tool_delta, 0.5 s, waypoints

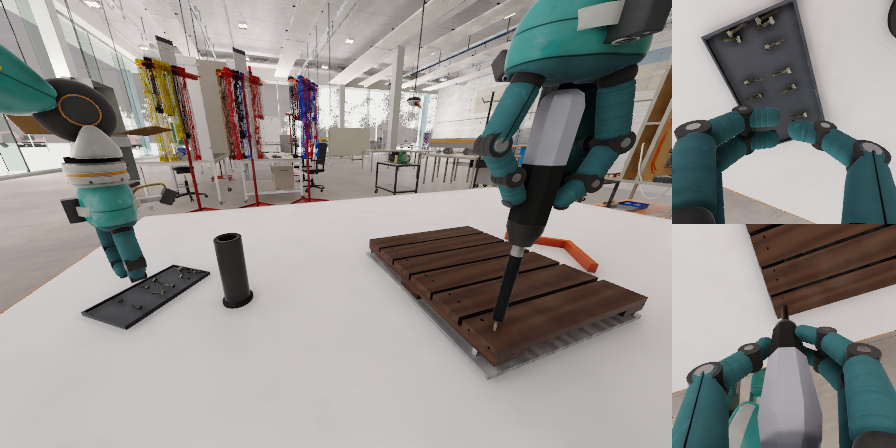R 181 41 205, 3 100 0, 100 -3 7, 18, tips 0 -18 144, 12 18 145, -12 18 145. L -320 200 307, 0 100 0, 78 0 -63, 6, tips 0 12 129, 12 -11 131, -12 -11 131. Base. Head -4 20. Camera 247, 0 34 94, 100 0 0

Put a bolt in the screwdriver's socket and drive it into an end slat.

R500500507500500500486t500517492i500486495m500487495 L500500500t500501500i500499500m500500500 E501500
